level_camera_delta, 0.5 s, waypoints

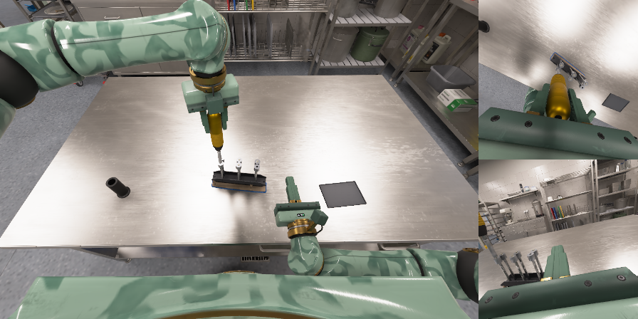R 146 483 261, -5 0 100, 100 0 5, 0. L -60 343 345, -1 100 0, 96 1 29, 33. Base. Head 0 55. Camera 1428, 0 82 57, 100 0 0

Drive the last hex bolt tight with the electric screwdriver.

R500500500 L499504499500500499491 B500500500
